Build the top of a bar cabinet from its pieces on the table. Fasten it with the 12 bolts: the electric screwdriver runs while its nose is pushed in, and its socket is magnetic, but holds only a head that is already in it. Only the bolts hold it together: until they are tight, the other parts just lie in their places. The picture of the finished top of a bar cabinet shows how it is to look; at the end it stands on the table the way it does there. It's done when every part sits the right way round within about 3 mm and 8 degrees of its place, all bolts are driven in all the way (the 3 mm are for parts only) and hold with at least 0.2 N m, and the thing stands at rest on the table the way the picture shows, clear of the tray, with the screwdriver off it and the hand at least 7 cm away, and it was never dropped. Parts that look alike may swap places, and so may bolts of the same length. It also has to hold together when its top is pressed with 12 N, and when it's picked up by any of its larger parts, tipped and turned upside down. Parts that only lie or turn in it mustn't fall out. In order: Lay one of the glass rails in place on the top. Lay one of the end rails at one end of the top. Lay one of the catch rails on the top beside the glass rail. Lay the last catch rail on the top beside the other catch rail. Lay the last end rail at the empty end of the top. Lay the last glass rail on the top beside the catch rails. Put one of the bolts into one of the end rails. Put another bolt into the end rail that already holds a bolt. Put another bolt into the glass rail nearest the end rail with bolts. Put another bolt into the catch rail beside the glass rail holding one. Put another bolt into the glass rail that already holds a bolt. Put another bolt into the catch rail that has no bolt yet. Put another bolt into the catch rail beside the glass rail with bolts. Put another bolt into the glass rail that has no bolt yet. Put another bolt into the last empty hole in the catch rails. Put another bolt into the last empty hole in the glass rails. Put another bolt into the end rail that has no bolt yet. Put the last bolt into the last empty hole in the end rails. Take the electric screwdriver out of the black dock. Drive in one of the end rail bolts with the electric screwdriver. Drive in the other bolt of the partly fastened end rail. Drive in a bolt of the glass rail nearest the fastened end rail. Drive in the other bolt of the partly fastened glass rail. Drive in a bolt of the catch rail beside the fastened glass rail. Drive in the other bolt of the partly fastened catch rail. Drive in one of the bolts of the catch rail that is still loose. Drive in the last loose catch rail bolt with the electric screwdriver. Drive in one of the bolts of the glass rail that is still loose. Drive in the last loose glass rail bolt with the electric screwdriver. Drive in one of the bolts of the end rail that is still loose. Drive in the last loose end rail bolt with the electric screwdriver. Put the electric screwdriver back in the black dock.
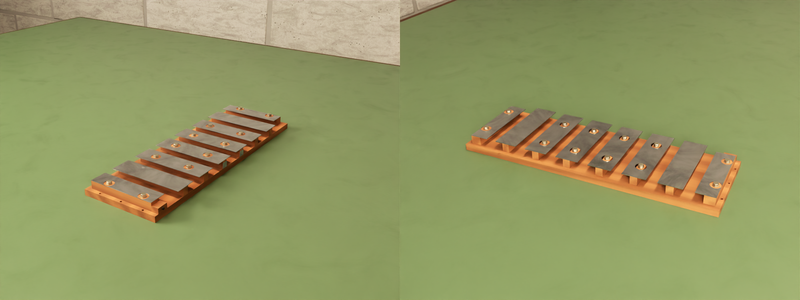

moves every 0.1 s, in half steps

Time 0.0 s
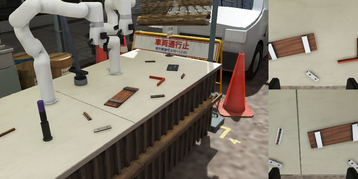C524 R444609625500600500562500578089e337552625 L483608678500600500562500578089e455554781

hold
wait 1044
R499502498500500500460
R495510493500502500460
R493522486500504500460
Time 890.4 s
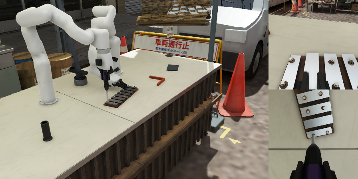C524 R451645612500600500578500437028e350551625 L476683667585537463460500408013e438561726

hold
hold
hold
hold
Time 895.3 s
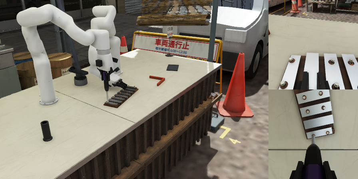C524 R451646612499600500578500437028e351551626 L476683667585537463460500408013e438561726

hold
hold
R497512499
hold
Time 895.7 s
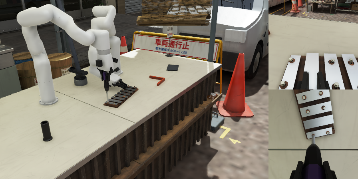C524 R451646612499600500578500437028e351551626 L476683667585537463460500408013e438561726

hold
hold
hold
hold
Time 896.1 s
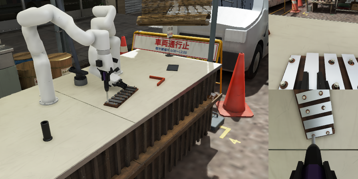C524 R451646612499600500578500437028e351551626 L476683667585537463460500408013e438561726

R497512499
hold
hold
hold
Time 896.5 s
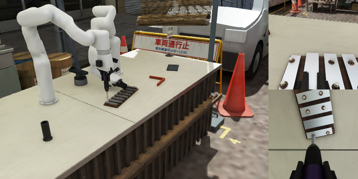C524 R451647612499600500578500438028e351551626 L476683667585537463460500408013e438561726

hold
R498512501
hold
hold
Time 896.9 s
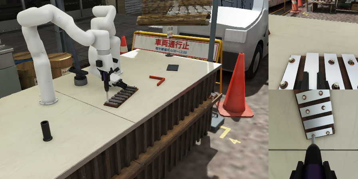C524 R452647612499600500578501437028e352551626 L476683667585537463460500408013e438561726

R497512499
hold
hold
hold
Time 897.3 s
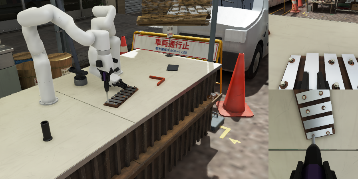C524 R452647612499600500578501438028e352551626 L476683667585537463460500408013e438561726

hold
hold
hold
R497512499
